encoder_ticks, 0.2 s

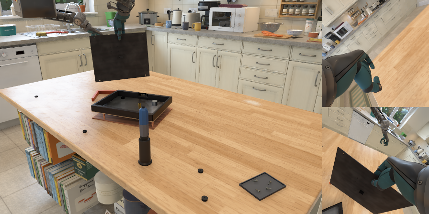R joints 26 92 -39 134 109 -52 -48, 337 -250 334, 0 0 -100, 16 99 0, 0, tips 16 44 122, 21 56 125, 5 55 125, -13 53 123. L joints -17 69 -11 127 28 -51 47, 429 331 204, 4 0 -100, -100 6 -4, 16, tips 17 -25 107, 17 -68 107, 6 -43 74, -10 -41 66. Torso joints 481. Base. Camera -241 -1556 521, 50 78 -38, 84 -54 -1
2347,3089,1602,3573,3291,1453,1496,0,16,44,122,21,56,125,5,55,125,-13,53,123,1858,2831,1918,3493,2365,1470,2588,16,17,-25,107,17,-68,107,6,-43,74,-10,-41,66,481,0,0,2048

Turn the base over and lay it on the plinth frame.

2350,3080,1606,3567,3282,1448,1510,0,18,60,115,20,41,119,4,52,124,-12,51,122,1858,2830,1918,3493,2365,1470,2588,16,17,-25,107,17,-68,107,6,-43,74,-10,-41,66,481,0,0,2048
